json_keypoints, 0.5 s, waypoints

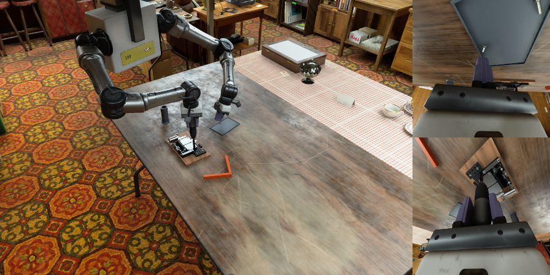R 510 -52 198, 0 2 -100, -69 -73 -1, 32. L 429 227 43, -17 -30 -94, 86 -51 0, 0. Base. Camera 1413 -909 1083, -54 57 -62, 74 68 -2
{"right": {"points": [510.7, -55.0, 318.3, 528.1, -33.4, 198.6, 492.3, -71.3, 197.9]}, "left": {"points": [449.6, 262.9, 155.6, 437.5, 222.3, 42.9, 420.3, 232.4, 42.8]}, "base": [0.0, 0.0, 0.000]}

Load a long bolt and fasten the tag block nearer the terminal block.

{"right": {"points": [513.7, -53.2, 312.2, 518.9, -43.6, 192.3, 505.2, -58.2, 192.2]}, "left": {"points": [449.3, 263.0, 155.4, 437.2, 222.4, 42.7, 420.0, 232.5, 42.7]}, "base": [-0.2, 0.0, 0.000]}
